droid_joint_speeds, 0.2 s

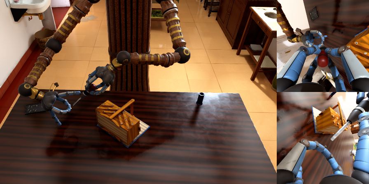R joints 63 46 -68 63 100 -90 -18, 692 -355 920, 5 84 -54, 98 6 19, 0, tips 0 -7 163, 138 0 164, 0 7 163, -138 0 164. L joints 25 53 -80 103 60 -58 23, 652 -217 1063, 18 -72 -67, -62 45 -64, 28, tips 0 23 178, 23 -1 178, 1 -25 178, -25 0 178. Torso joints 456. Base. Camera 1720 48 1982, -75 2 -66, 1 100 2

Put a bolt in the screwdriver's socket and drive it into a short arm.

[0.00, 0.00, 0.00, 0.00, 0.00, 0.00, 0.00, 1.00, 0.000, 0.000, 0.000, 0.000, 0.000, 0.000, 0.000, 0.000, 0.000, 0.000, 0.000, 0.000, 0.00, 0.00, 0.00, 0.00, 0.00, 0.00, 0.00, 0.93, 0.000, 0.000, 0.000, 0.000, 0.000, 0.000, 0.003, 0.006, -0.003, 0.000, 0.000, 0.000, 0.000, 0.000, 0.000, 0.00]
